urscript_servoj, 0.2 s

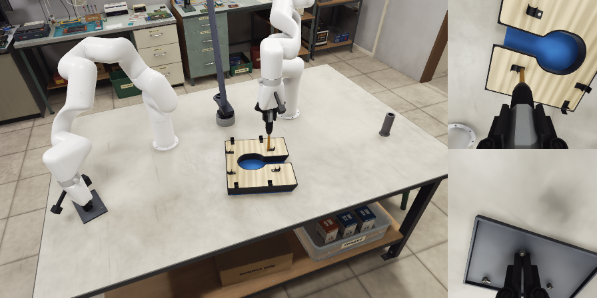R joints -63 22 12 125 -8 37 6, 361 -693 28, -4 4 -100, -77 -63 0, 2. L joints 15 -21 24 136 9 63 33, 338 86 225, 0 0 -100, 0 -100 0, 29. Camera 1276 -384 923, -74 21 -64, 32 95 -6
servoj([-1.0917, 0.3803, 0.2100, 2.1840, -0.1321, 0.6421, 0.0995]) # right
rq_move(249) # right
servoj([0.2570, -0.3581, 0.4227, 2.3751, 0.1610, 1.1067, 0.5802]) # left
rq_move(173) # left

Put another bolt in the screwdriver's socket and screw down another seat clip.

servoj([-1.0908, 0.3875, 0.2080, 2.1831, -0.1344, 0.6395, 0.1012]) # right
rq_move(255) # right
servoj([0.2584, -0.3559, 0.4208, 2.3856, 0.1678, 1.0978, 0.5748]) # left
rq_move(252) # left
